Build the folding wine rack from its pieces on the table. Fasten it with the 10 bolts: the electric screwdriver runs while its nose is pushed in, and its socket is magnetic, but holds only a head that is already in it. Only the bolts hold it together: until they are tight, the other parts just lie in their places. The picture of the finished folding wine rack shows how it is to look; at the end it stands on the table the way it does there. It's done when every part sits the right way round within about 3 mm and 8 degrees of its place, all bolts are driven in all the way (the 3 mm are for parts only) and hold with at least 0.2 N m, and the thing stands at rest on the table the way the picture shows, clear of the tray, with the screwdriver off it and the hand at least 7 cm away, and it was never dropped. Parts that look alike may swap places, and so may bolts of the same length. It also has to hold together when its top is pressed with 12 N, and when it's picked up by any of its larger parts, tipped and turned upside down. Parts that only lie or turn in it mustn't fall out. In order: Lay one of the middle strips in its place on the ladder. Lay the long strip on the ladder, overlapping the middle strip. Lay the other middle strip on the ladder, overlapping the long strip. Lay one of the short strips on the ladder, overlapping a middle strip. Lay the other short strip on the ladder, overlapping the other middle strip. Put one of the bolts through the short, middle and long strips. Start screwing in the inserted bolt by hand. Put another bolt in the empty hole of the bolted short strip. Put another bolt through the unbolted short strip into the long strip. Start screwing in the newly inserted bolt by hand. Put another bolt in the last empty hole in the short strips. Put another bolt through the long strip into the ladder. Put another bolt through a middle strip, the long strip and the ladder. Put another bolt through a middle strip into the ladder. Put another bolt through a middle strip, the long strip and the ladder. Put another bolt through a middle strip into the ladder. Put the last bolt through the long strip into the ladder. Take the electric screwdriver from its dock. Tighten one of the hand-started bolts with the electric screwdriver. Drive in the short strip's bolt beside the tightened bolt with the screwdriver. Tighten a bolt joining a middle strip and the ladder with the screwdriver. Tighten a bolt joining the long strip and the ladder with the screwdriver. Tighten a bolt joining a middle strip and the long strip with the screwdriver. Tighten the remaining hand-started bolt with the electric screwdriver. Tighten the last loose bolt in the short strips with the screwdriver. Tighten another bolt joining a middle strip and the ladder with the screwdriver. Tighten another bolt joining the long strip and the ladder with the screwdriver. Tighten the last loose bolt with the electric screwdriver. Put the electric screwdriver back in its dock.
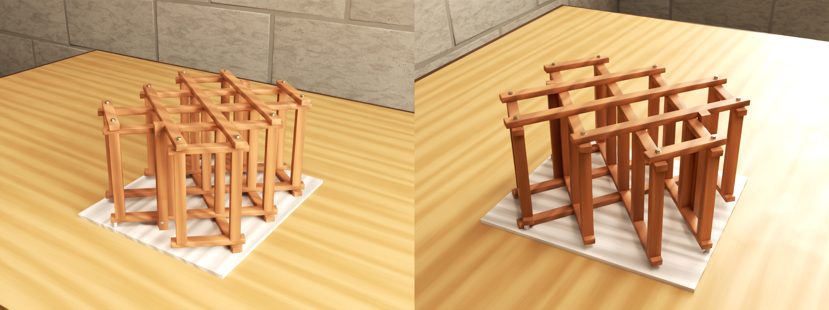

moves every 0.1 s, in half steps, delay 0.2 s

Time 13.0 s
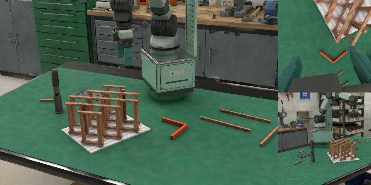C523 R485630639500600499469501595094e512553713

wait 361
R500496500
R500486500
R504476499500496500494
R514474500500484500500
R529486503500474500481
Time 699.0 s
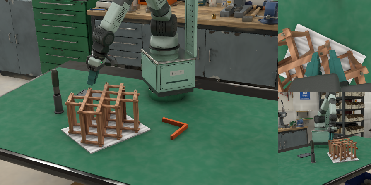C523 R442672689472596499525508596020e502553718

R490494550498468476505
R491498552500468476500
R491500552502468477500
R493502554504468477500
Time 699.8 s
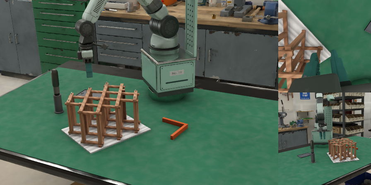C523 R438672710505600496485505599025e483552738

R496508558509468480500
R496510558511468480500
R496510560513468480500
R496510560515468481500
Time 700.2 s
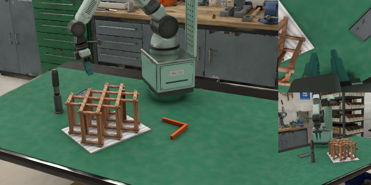C523 R437673723522597506460503592025e474557743

R496510558515468481500
R496512558515468483500
R496514560515468483500
R496514558516468485500
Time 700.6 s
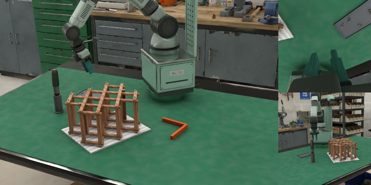C523 R436676735532592522440502580025e469562742

R496514560518468485500
R496516558520468486500
R496518558520468488500
R493518556520468488500
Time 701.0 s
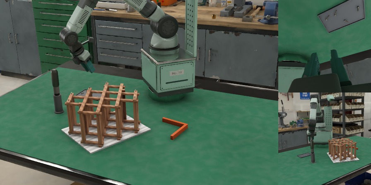C523 R435678748534585540424500565025e465567741

R493518556521468490500
R495526554521468490500
R494534550521468492500
R493544542521468492500
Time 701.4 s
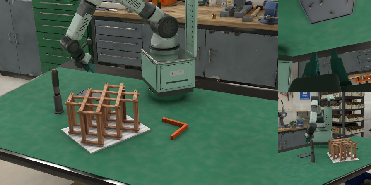C523 R434682759529575559411499545025e462573736

R494554538523466492500
R495568529521468494500
R494582521522468496500
R494586513520472497500
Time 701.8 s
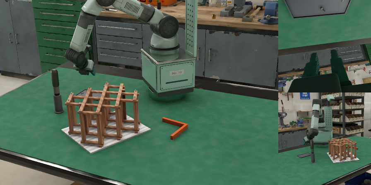C523 R433692768518563575403499523025e458585728

R495582509518474497500
R497566505512482500500
R498546500
R500526498500496500500
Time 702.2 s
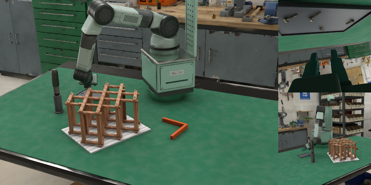C523 R432710771503552585400500504025e456604717

R500510498500498500500
R500502500
hold
hold
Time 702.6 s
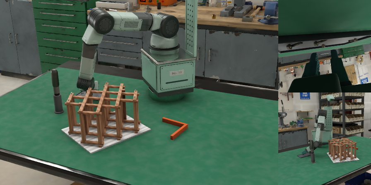C523 R432714771501551586400500502025e455607716

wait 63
R500500500500500500488
R500504500
R498508500
R498512500500502500500
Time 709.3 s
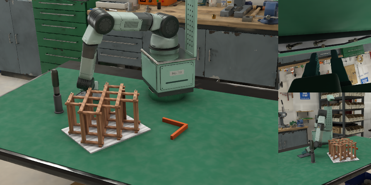C523 R431714771501551586400499502019e455607716

R500512500
R500510500
R500508500
R500506500
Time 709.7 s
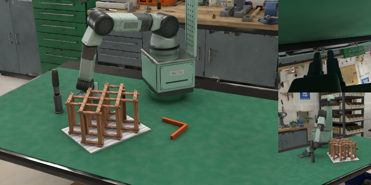C523 R431716771502551586400500503013e455609716

hold
R500500500500500500487
hold
hold
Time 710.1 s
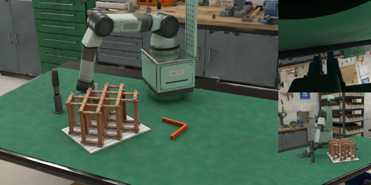C523 R431717771502551586400499503013e455610716

hold
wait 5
Re505502491
hold
hold
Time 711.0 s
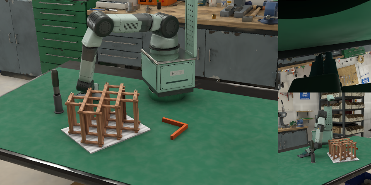C523 R431717771502551586400499503006e455610716

R500500500
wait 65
R500496500
R500488500
R500472500496500501500
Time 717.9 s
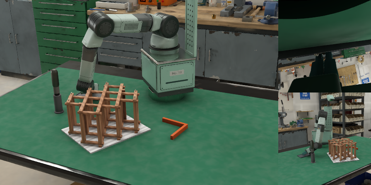C523 R431717771502551586400499503006e455610715

R500450500490498500500
R498428498482496499500
R499412494477494498500
R500402486473494498500
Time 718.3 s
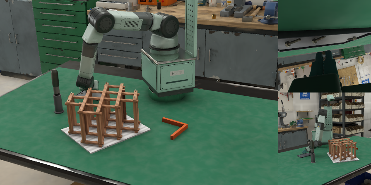C523 R431712771501553585400499502006e456603716

R502398477469494497500
R504406465467494496500
R507420446465492496500
R512434429465492496500
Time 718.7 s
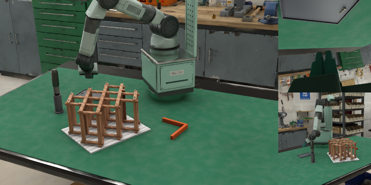C523 R431690767498571571400501497006e467571730

R516452416464492494500
R519464409464492492500
R524468405462492492500
R528472404464492492500
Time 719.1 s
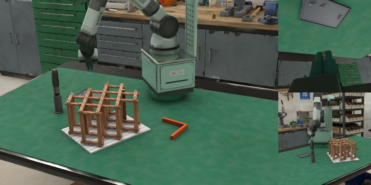C523 R434678755497584553400502491006e475559738

R532476405464492490500
R537480408464492490500
R543482407463490488500
R549484406465490488500
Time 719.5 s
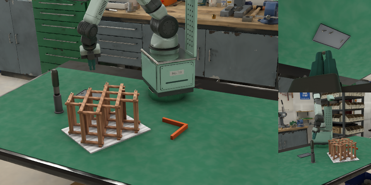C523 R440671733500596527402505483006e483550746

R552486412465490486500
R557490417465492486500
R567494428465492486500
R577498438467490485500
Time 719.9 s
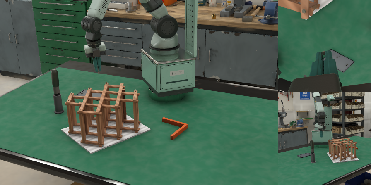C523 R451667714507600503404508474006e485548750

R582502447467488483500
R582506456469490483500
R575512467471492485500
R555516478478494488500
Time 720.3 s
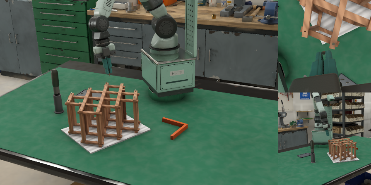C523 R467667702518596481407510464006e484547756

R531520489486496492500
R510518496
R500512500
hold
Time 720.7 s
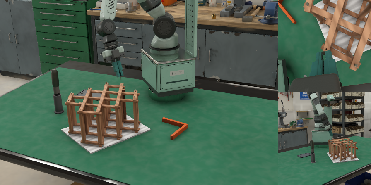C523 R476670698525592470409512459006e480550760

hold
R500500500
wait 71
R500502500
R502504500500502498500
R502508500498504498500
